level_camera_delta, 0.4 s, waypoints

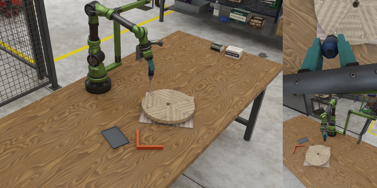R 74 839 1498, 30 95 4, 9 1 -100, 31. Camera 1079, 1 57 82, 100 -2 0

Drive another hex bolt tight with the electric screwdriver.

R515503502500500500469
